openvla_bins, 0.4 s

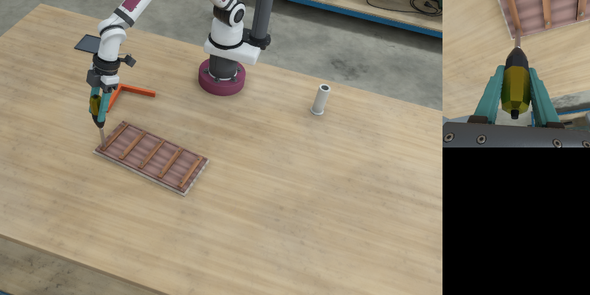R -344 -96 1188, -31 77 56, 67 60 -45, 33. Camera 1781, 9 -66 -75

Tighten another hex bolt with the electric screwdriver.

128 128 128 128 128 128 74
